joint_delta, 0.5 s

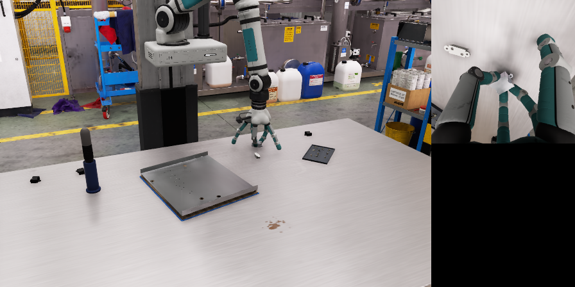R joints -31 54 112 1 14 -109, 440 233 25, 0 0 -100, -75 66 0, 25, tips 0 -22 146, 91 -29 145, 11 16 145, -11 17 146, -97 -32 142. Torso joints 780. Base. Camera 1702 -468 650, -85 35 -40, 38 93 0

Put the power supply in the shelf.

R616458505499538467485t500513493i498500501m501489496r500489496l500500500 B500500500
